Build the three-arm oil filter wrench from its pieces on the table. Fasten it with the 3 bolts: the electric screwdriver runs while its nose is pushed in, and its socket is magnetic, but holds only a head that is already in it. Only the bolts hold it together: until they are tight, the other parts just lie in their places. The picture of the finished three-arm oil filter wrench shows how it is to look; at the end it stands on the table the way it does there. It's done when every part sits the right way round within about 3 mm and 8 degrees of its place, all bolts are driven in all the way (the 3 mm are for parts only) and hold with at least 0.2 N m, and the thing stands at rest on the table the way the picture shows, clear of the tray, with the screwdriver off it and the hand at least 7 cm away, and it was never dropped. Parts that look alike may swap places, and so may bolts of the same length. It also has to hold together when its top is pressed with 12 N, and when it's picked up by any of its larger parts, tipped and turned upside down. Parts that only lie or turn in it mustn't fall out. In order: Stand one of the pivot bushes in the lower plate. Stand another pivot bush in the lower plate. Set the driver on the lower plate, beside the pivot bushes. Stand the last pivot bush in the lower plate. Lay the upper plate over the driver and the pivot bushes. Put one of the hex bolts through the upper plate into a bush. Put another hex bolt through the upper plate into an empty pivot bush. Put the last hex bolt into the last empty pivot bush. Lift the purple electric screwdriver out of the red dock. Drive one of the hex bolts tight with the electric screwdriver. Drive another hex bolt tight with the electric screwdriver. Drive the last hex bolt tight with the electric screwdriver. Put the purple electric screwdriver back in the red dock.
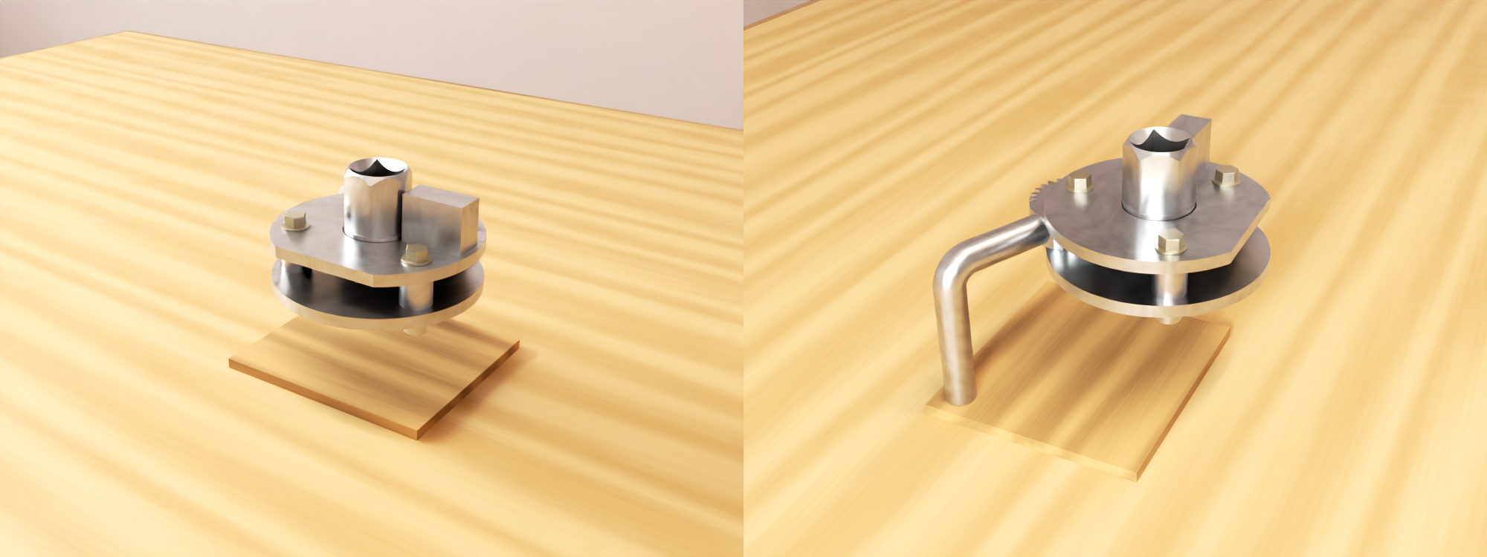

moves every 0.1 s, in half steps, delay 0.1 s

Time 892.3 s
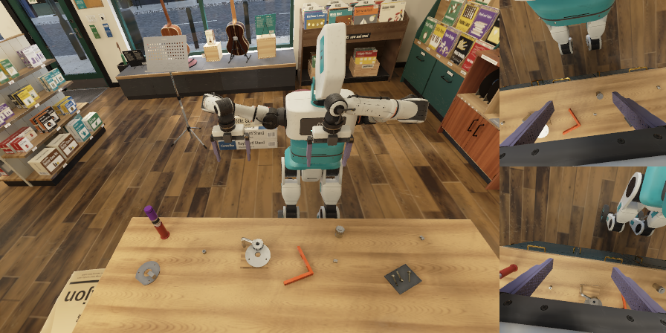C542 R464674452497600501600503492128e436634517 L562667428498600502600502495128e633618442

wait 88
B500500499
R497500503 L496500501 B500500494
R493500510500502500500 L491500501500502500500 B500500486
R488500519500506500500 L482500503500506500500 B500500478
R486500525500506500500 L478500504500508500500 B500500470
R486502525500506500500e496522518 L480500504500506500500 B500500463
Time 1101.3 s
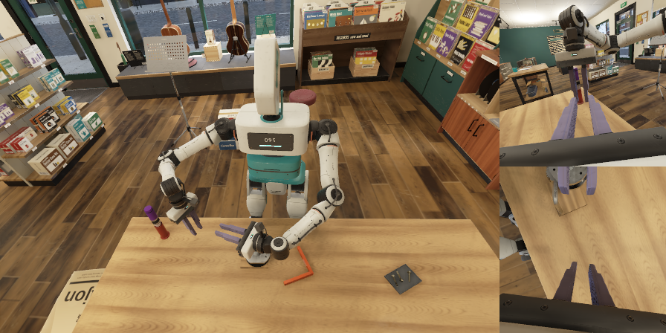C542 R420721392516598493445503417026e383677464 L451705381409515540540500592025e563689405

R536498474499492502500 L537500482499492502500
R519500487499496502500 L519500491502496501500
R506500494500498500500 L508498496
L503500499500500500500
R503500499
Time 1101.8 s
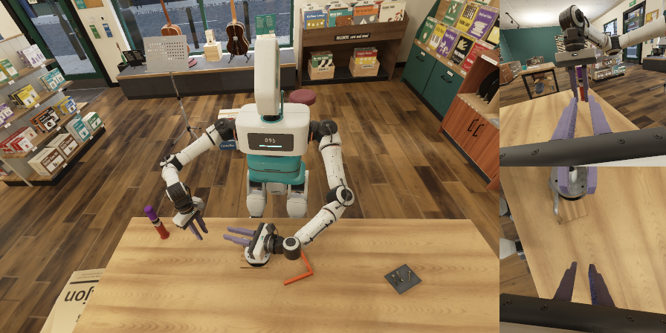C542 R427721387516599494450503414026e388678456 L459705377407515534535500594025e573691406

hold
L500500500
hold
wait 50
L516502497
L538506493498500499500
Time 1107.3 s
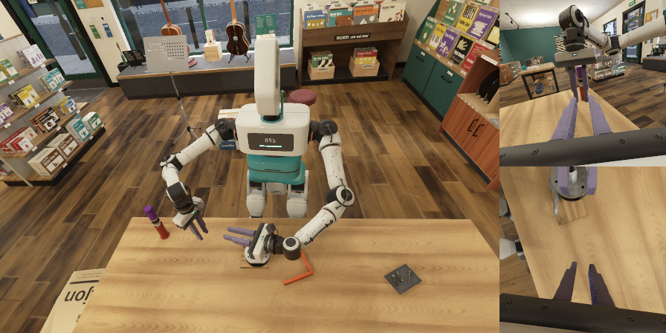C542 R427721387516599494450503414026e388678456 L459705377407515535535500594025e574691406

L565512487495500496500
L587516483489502494500
L598518483482504490500
L600522483477506486500e565476506
L602524484473508485500
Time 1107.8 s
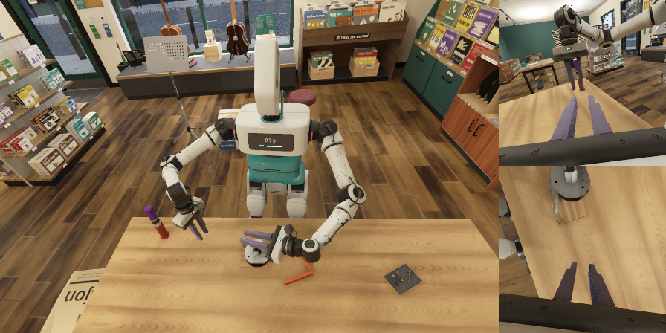C542 R427721387516599494450503414026e388678456 L481709373409524533536508593025e590689408

L605524485472508483503
L605520485470510482500
L603518486470512482500
L601518486471512480500e547464511
L603518486471514480503
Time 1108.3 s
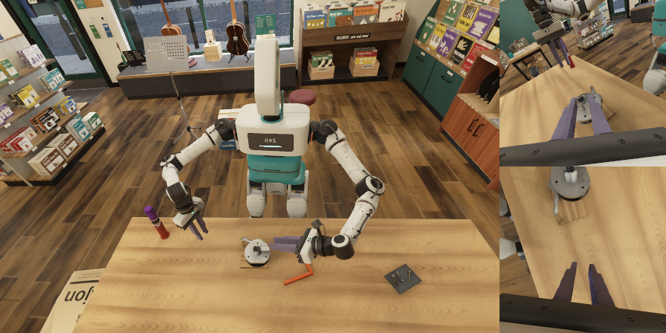C542 R427721387516599494450503414026e388678456 L510714368418548531547527584025e605681411

L603518484471516480503
L605522481473516481503
L605524479475516480495
L603526480475516480494
L604526483475518480500e527476515
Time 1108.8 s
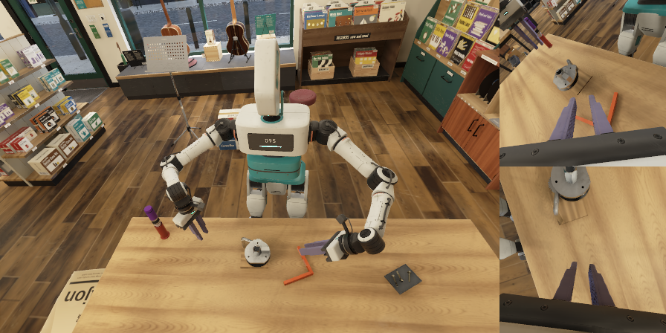C542 R427721387516599494450503414026e388678456 L539719362433569526564537567028e614675415

L609528486476520478504
L610528484476520476500
L607528481478520476500
L607526479480520477500
L608522477480522477500
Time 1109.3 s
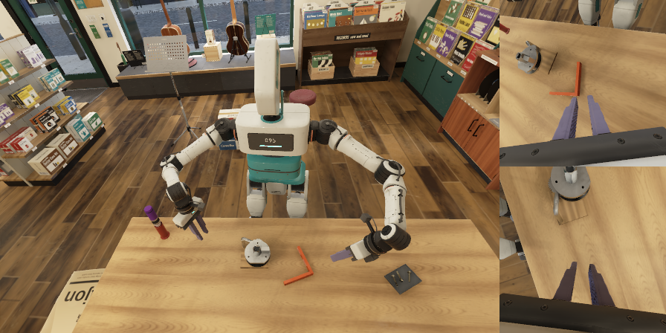C542 R427721387516599494450503414026e388678456 L569726357453586519582535545022e621671419

L610520478480522477500
L607522479480522477503e515484511
L607526479483522476500
L606530477485522474495
L605534479485522474500
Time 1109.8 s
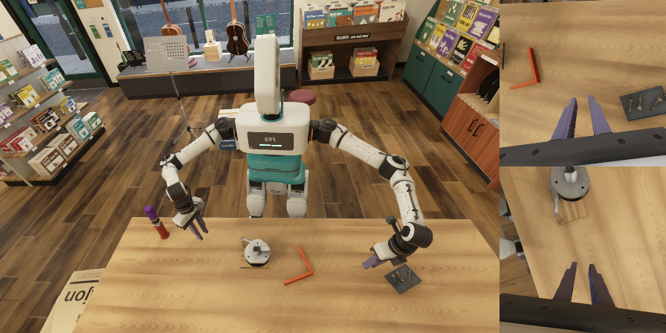C542 R427721387516599494450503414026e388677456 L599732351477597510596521520025e624668422

L600532483487522475494
L595540486490520478504
L590550482492514485500
L569558486495508490500
L540558492495504494500
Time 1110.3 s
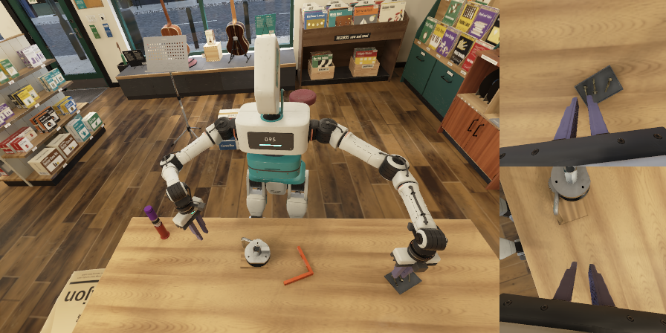C542 R427721387516599494450503414026e388677456 L623741347495600504600505503019e624670423

L516544497
L503522499499500497500
L499508497
hold
hold
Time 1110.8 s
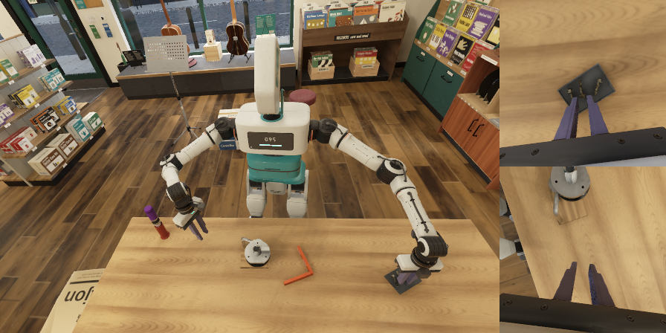C542 R427721387516599494450503414026e388677456 L629751345499600502600501501019e623673422

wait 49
L500500500500500500503
L499502502
L499504504
L499504504
L501504503
L501506503501498503500
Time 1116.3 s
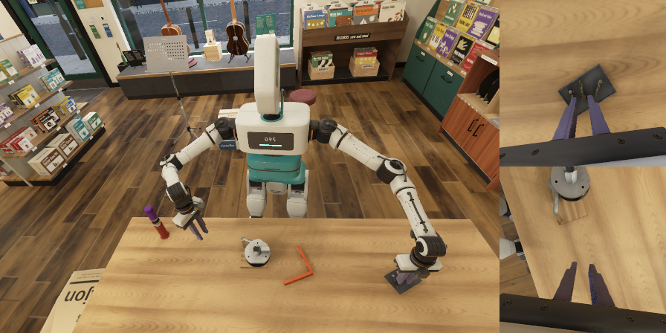C542 R427721387516599494450503414026e388677456 L628752346499600502600501501022e623674423

L501510503
L500514500500500500500
L500516500
L500512500
L502512501
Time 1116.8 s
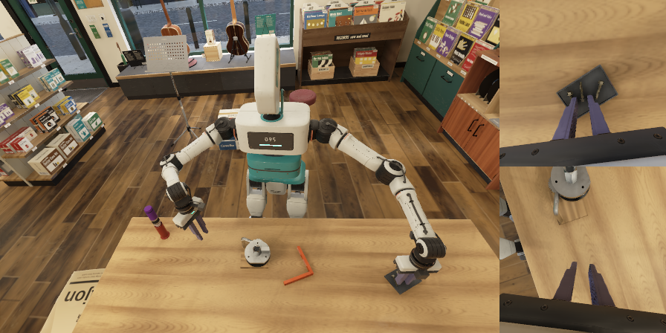C542 R427721387516599494450503414026e388677456 L629754346498600502600502501022e623675422

L502512501501500498478
hold
hold
hold
hold
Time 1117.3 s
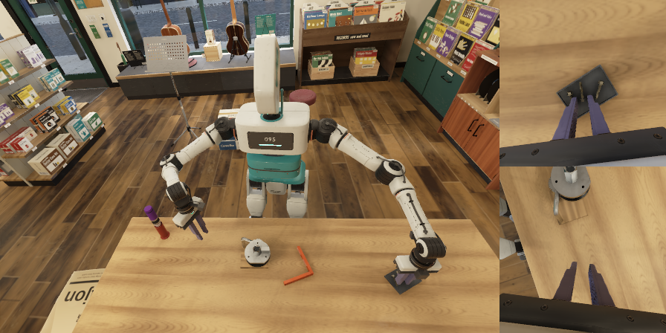C542 R427721387516599494450503414026e388677456 L629754346498600502600502501015e623675422

hold
hold
hold
hold
hold
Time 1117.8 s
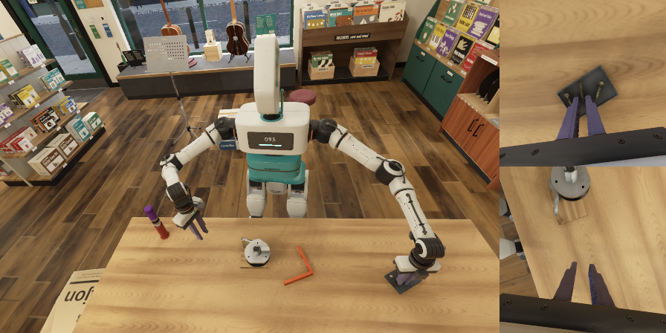C542 R427721387516599494450503414026e388677456 L629755346498600502600502501013e622675422

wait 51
L500502500
L497478503
L486452506499502502500
L462438513494502505500
L438442518491504508500
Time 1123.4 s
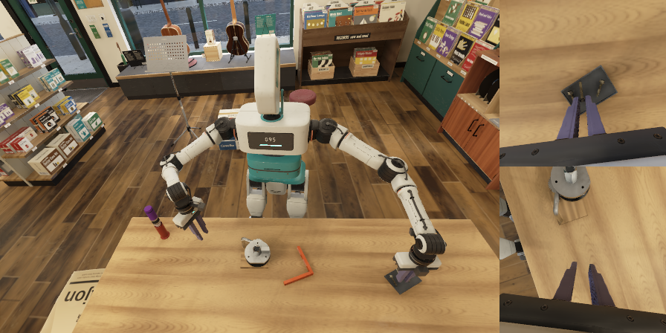C542 R427721387516599494450503414026e388677456 L626748347498600501600502500013e625673424

L420452521486508510500
L409460522479510514500
L404464520474510517500
L398468518474512517500
L394470517474514517500
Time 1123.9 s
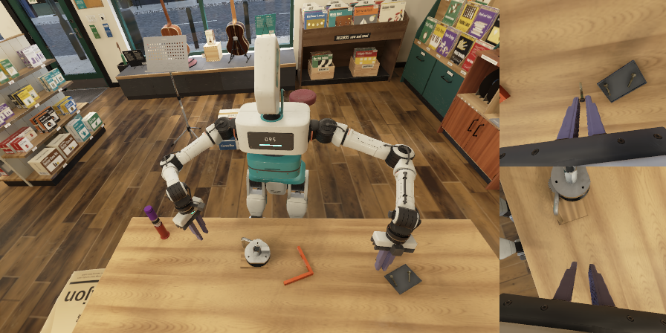C542 R427721387516599494450503414026e388677456 L599734354485597480599513489013e637668440

L394470517472512516500e519482533
L395470521470512516500
L396472524470512516500
L397476522470512514500
L397476520469512513500
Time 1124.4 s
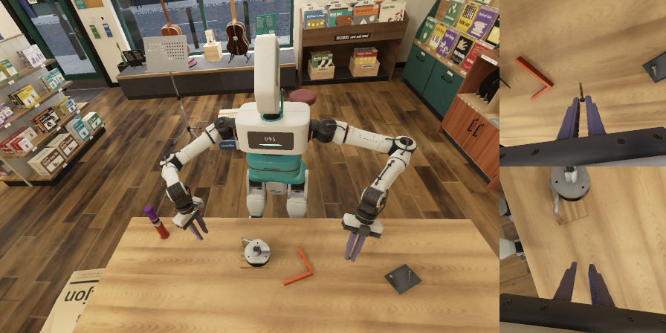C542 R427721387516599494450503414026e388677456 L573726359471586459595520475013e641665446

L399476521469510513500
L403476522469510511500
L405478522469510511500
L405478522467510511500
L403478522468508509500e475546467
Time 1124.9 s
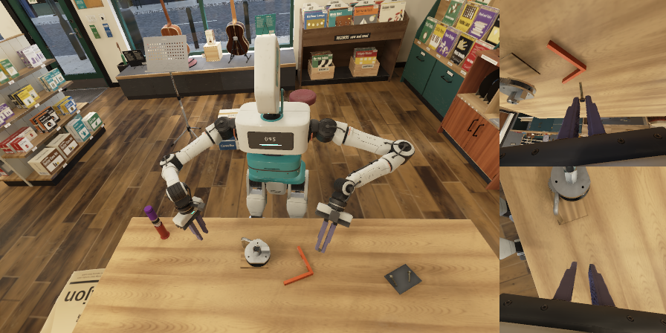C542 R427721387516599494450503414026e388677456 L546720366457567439589520460013e640669445

L401480521468506509500
L400482523466506508500
L402484526465506510500e442586465
L402484526465506510500
L402484524466504508500
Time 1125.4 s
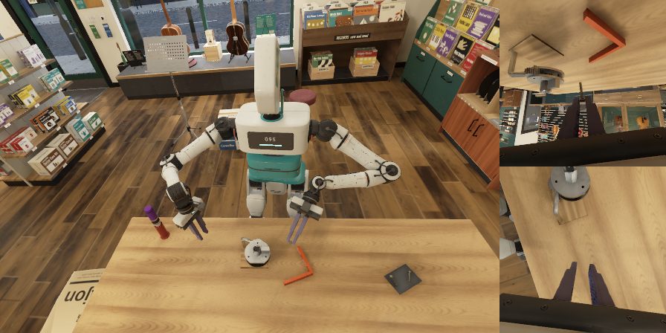C542 R427721387516599494450503414026e388677456 L515714375448538424584512448013e624694434

L403486522467504506500
L402492524469502505500e410576493
L404504526477502505500
L415516523484502503500
L443530515491502501500e446536504
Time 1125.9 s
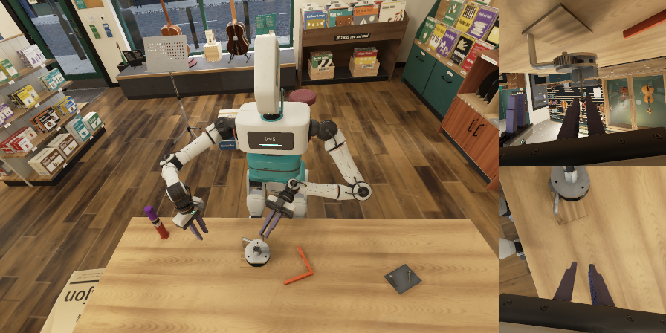C542 R427721387516599494450503414026e388677456 L491713381445517418583504445013e604711432

L470534507
L491524503
L499512502
hold
hold
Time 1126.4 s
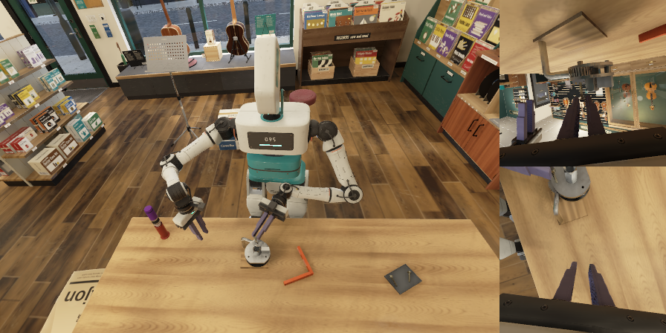C542 R427721387516599494450503414026e388677456 L485719383444515418583503444013e596717434

hold
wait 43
L502500501
L506504500
L508506501
L506506502
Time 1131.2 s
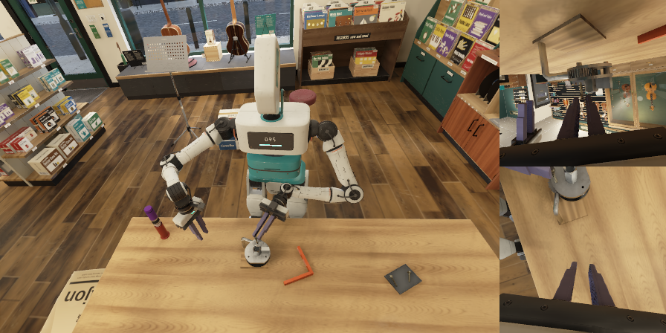C542 R427721387516599494450503414026e388677456 L486720383444515418583503444013e597717434

L504506501
L503508499
L501508498
hold
hold
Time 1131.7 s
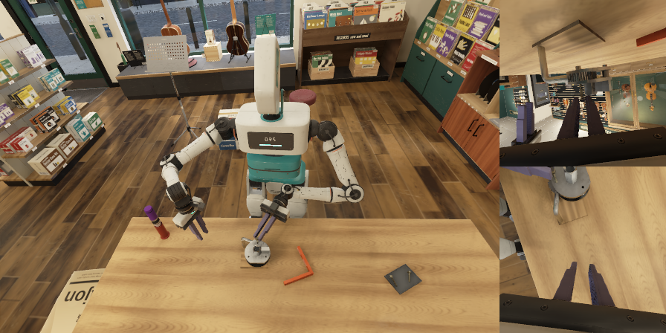C542 R427721387516599494450503414026e388677456 L487722383444515418583503444013e598717435

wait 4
L500502500
L500506500
L502510501
L502512501
L502512501
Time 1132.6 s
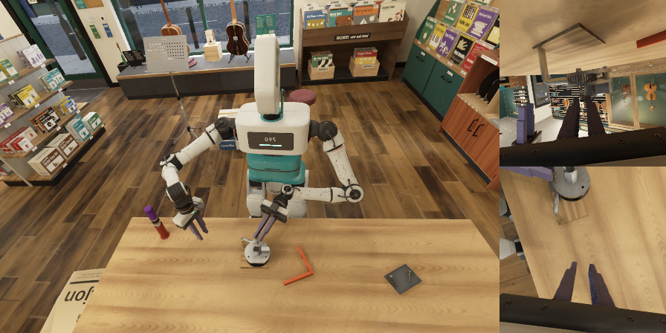C542 R427721387516599494450503414026e388677456 L487723383444514419583503444013e598718436

L502512501
L502512501
L502512501
L502512501
L501512503
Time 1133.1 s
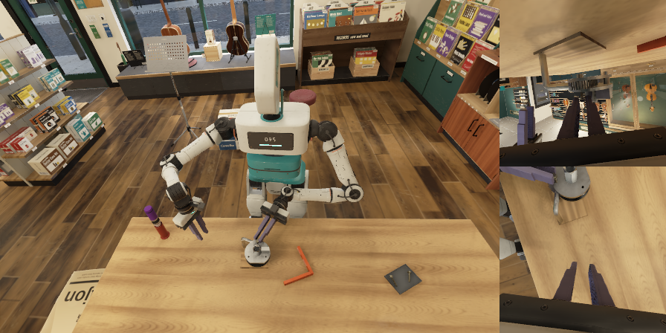C542 R427721387516599494450503414026e388677456 L487726383444514418583503444013e598718436

L502510501
L502508501
L502504501
hold
hold
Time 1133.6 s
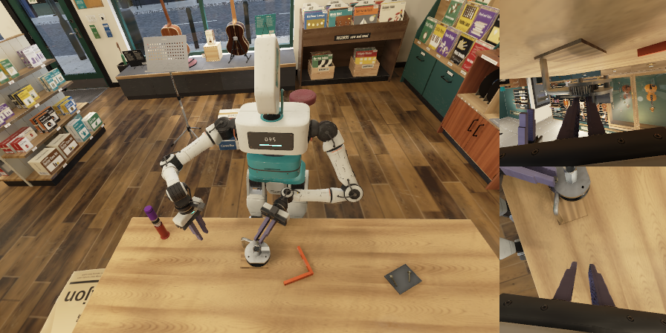C542 R427721387516599494450503414026e388677456 L487728383444514418583503444013e598719437

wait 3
L502502501500498500514
L502502501500498500506
L502502501501500498500
Le501494492
hold
hold
